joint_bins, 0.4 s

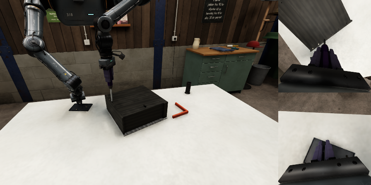R joints 42 9 -107 55 -71 -5 128, 199 -130 27, -56 -11 -82, -19 98 0, 11. L joints 92 21 -120 98 -60 -2 40, 450 112 290, 0 0 -100, 82 -57 0, 27. Torso joints 640. Base. Camera 1208 74 581, -85 24 -46, 28 96 -2

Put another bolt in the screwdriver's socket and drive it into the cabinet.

126 126 127 122 130 130 125 29 127 128 127 126 129 128 127 0 128 128 128 128
